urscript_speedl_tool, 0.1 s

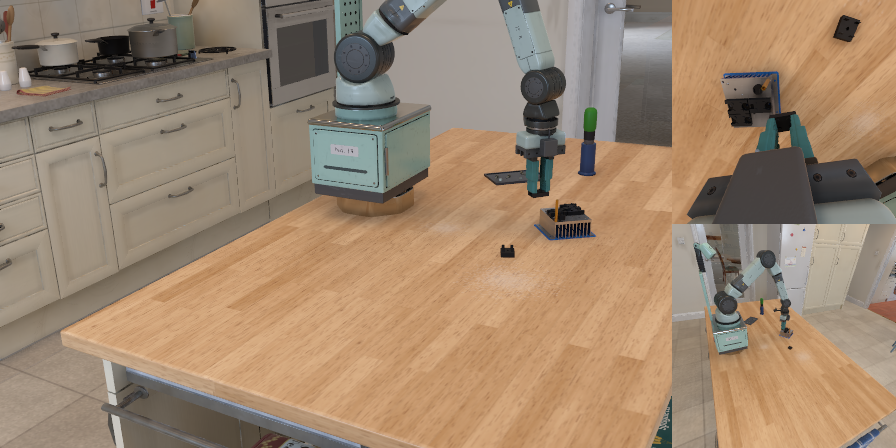R 425 534 1677, 0 100 0, -97 0 -25, 20. Camera 642, -1 34 94, 100 4 0

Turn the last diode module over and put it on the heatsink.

speedl(in_tool([-0.036, -0.109, 0.062, -0.02, -0.01, 0.38]), a=5)
rq_move(213)
